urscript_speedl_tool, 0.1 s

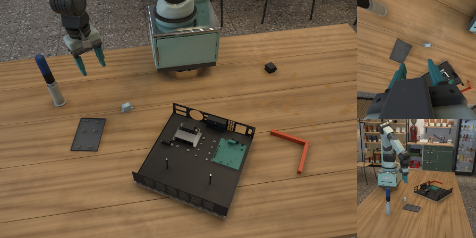R -293 650 776, 7 100 -2, 80 -4 60, 58. Camera 892, -2 76 64, 100 2 0

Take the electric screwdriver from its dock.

speedl(in_tool([0.172, -0.123, -0.079, 0.08, 0.01, 0.39]), a=5)
rq_move(99)
